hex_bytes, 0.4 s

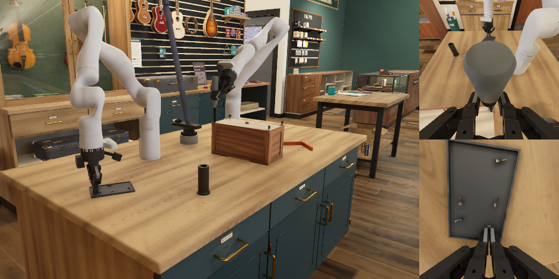R -389 436 1057, 0 100 0, 52 0 -86, 2. L 33 172 1572, -49 64 -59, -77 1 64, 30. Camera 464, 0 24 97, 100 -1 0

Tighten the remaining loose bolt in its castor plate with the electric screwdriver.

800800800800800800FA87E57FC812800800800FFF
